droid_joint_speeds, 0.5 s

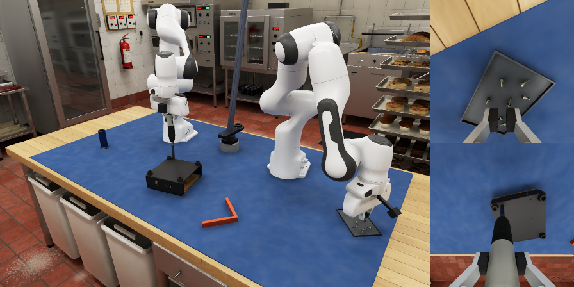R joints 31 -16 14 146 4 49 -139, 365 -59 267, 1 0 -100, 0 100 0, 30. L joints -23 24 -32 145 40 19 -204, 260 750 46, 0 0 -100, 93 -38 0, 9. Camera 1257 891 717, -72 -57 -40, -61 79 -3

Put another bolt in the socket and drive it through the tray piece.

[0.00, 0.02, 0.00, -0.02, 0.00, 0.01, 0.00, 1.00, 0.00, 0.00, 0.00, 0.00, 0.00, 0.00, 0.00, 0.88]
